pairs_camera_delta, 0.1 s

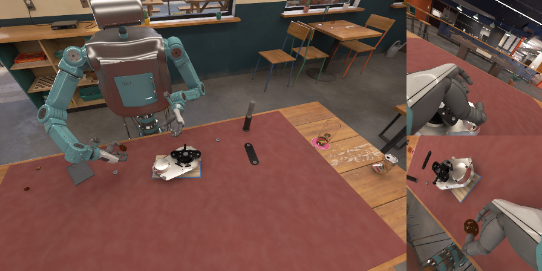R -416 65 981, 27 -45 85, 50 82 28, 22, tips 17 21 107, 17 72 108, 6 45 63. L -174 -9 903, -60 76 -23, -76 -47 45, 33, tips 15 -14 109, 16 -80 110, 6 -44 74. Base. Camera 850, 1 -70 -71

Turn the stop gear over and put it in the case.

R: position x=+9 y=-1 z=-7 rotation rx=+7.9 ry=+2.3 rz=+4.7 grip=-15 thumb thumb_x=+0 thumb_y=+6 thumb_z=-2 index index_x=+1 index_y=-7 index_z=-2 middle middle_x=+0 middle_y=+0 middle_z=+0 | L: position x=-29 y=+6 z=+7 rotation rx=+0.0 ry=+1.8 rz=+1.7 grip=+1 thumb thumb_x=+0 thumb_y=+0 thumb_z=+0 index index_x=+0 index_y=+0 index_z=+0 middle middle_x=+0 middle_y=+0 middle_z=+0 | base forward=+0 left=+0 turn_left=+0.0
